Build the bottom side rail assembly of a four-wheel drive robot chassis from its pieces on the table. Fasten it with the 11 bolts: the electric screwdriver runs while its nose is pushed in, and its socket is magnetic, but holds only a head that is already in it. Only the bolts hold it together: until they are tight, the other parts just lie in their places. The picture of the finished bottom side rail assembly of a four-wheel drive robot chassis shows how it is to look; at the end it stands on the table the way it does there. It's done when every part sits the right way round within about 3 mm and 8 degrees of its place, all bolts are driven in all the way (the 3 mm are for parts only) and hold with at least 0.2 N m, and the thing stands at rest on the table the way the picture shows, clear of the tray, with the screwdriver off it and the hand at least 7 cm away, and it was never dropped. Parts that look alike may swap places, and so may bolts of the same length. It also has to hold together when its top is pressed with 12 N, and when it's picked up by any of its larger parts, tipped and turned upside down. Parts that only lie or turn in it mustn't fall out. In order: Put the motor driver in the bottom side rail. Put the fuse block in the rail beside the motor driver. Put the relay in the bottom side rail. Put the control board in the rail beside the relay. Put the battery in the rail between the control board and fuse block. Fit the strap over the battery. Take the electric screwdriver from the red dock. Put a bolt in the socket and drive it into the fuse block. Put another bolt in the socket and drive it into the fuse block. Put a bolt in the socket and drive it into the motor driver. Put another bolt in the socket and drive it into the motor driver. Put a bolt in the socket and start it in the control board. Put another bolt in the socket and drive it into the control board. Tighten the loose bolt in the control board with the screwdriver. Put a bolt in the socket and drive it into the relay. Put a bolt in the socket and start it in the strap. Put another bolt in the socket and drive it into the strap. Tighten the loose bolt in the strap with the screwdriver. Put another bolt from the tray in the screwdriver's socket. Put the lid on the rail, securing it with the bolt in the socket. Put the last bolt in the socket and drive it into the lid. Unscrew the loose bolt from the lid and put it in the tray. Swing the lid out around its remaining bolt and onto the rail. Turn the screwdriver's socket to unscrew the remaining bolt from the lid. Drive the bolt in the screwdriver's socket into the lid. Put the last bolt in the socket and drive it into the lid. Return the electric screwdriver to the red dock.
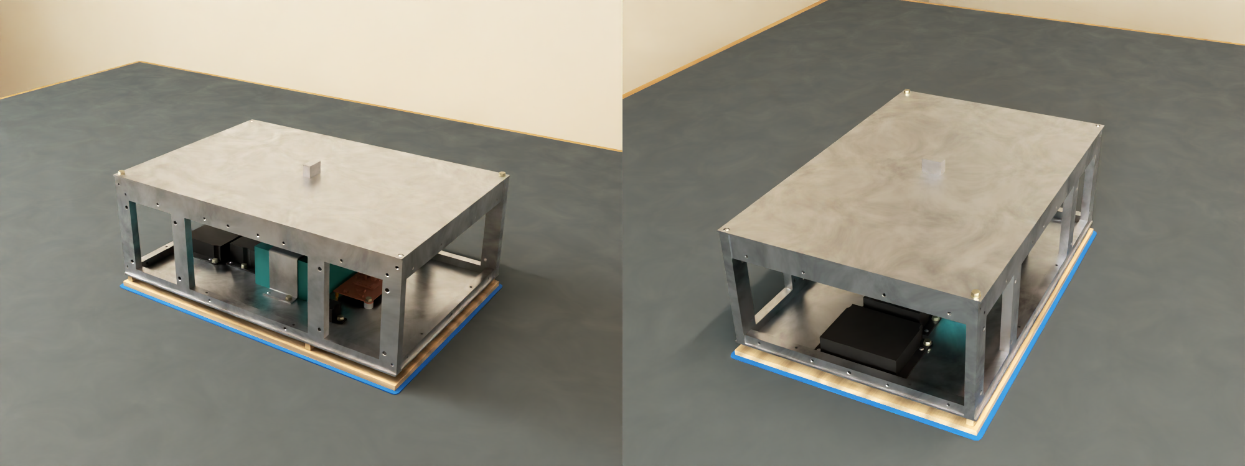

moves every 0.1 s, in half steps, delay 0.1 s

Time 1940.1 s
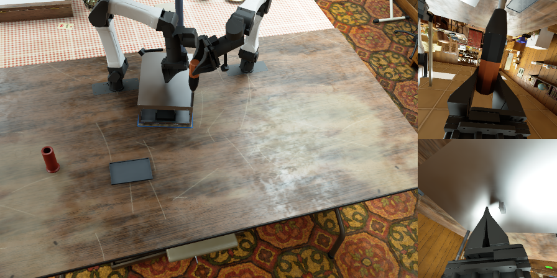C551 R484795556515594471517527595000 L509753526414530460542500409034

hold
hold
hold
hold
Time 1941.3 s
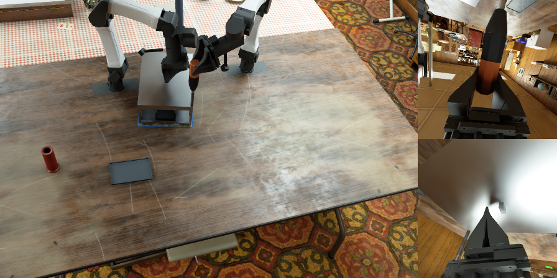C551 R484795556515594471517527595000 L509753526414530460542500409034

hold
hold
hold
hold
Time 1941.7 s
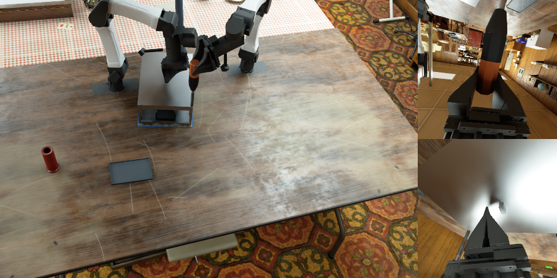C551 R484795556515594471517527595000 L509753526414530460542500409034

hold
hold
hold
hold
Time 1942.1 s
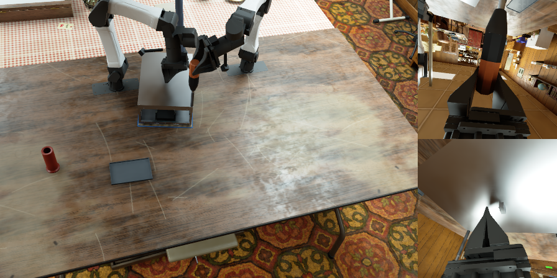C551 R484795556515594471517527595000 L509753526414530460542500409034

hold
hold
hold
hold
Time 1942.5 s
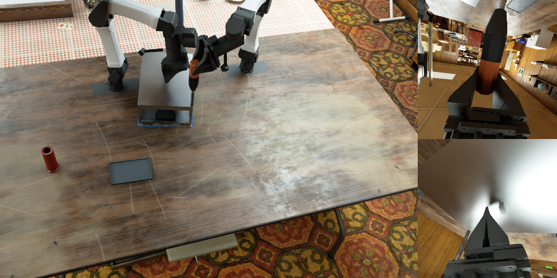C551 R484795556515594471517527595000 L509753526414530460542500409034

hold
hold
hold
hold
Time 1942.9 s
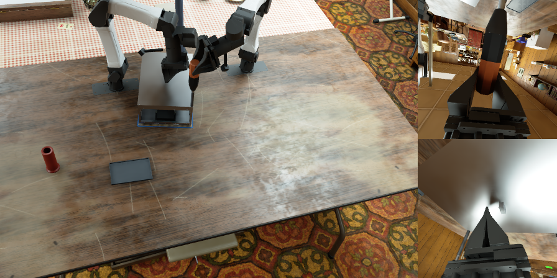C551 R484795556515594471517527595000 L509753526414530460542500409034

hold
hold
hold
hold
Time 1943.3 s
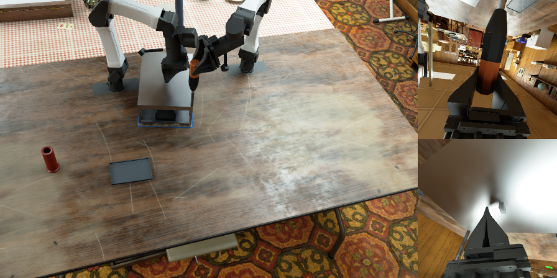C551 R484795556515594471517527595000 L509753526414530460542500409034

hold
hold
hold
hold
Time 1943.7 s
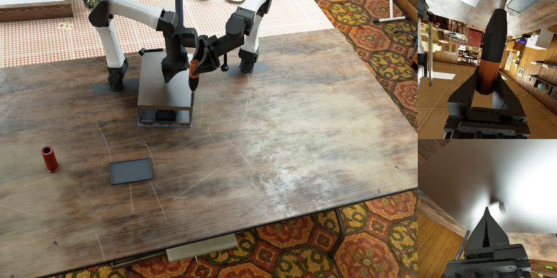C551 R484795556515594471517527595000 L509753526414530460542500409034

hold
hold
hold
hold
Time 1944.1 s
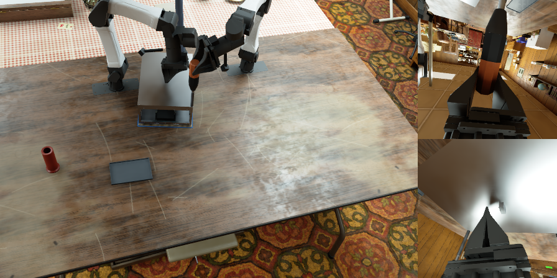C551 R484795556515594471517527595000 L509753526414530460542500409034

hold
hold
hold
hold
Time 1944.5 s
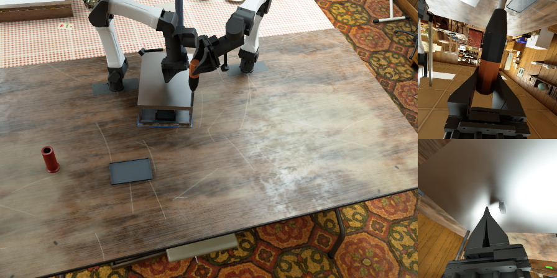C551 R484795556515594471517527595000 L509753526414530460542500409034

hold
hold
hold
hold
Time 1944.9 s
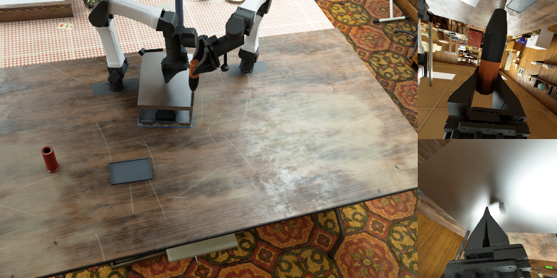C551 R484795556515594471517527595000 L509753526414530460542500409034

hold
hold
hold
hold
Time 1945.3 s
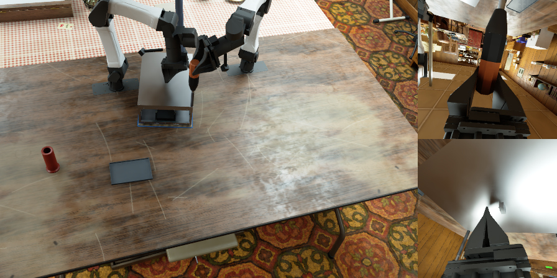C551 R484795556515594471517527595000 L509753526414530460542500409034

hold
hold
hold
hold
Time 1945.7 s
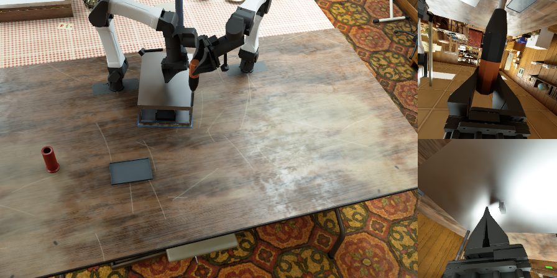C551 R484795556515594471517527595000 L509753526414530460542500409034

hold
hold
hold
hold
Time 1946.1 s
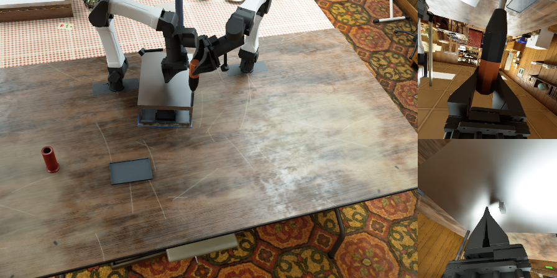C551 R484795556515594471517527595000 L509753526414530460542500409034

hold
hold
hold
hold
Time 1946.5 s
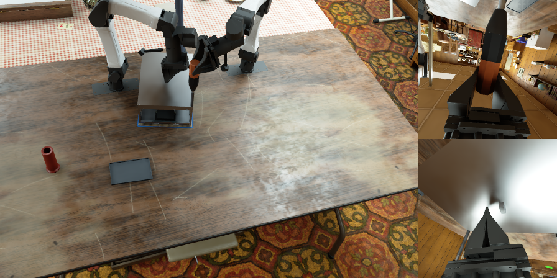C551 R484795556515594471517527595000 L509753526414530460542500409034

hold
hold
hold
hold
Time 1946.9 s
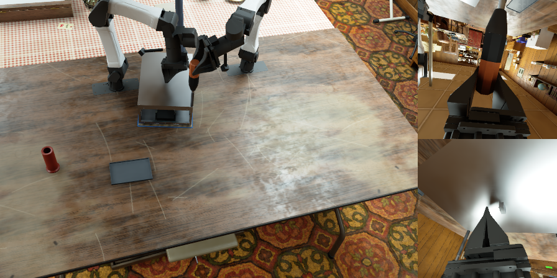C551 R484795556515594471517527595000 L509753526414530460542500409034

hold
hold
hold
hold
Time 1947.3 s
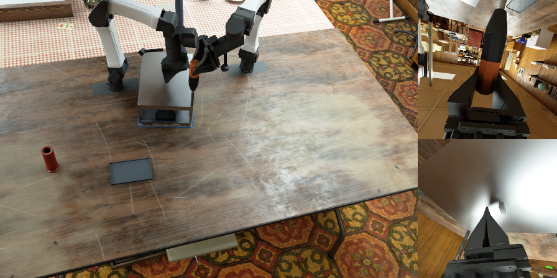C551 R484795556515594471517527595000 L509753526414530460542500409034

hold
hold
hold
hold
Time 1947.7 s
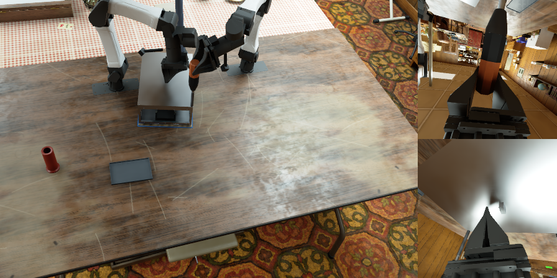C551 R484795556515594471517527595000 L509753526414530460542500409034

hold
hold
hold
hold
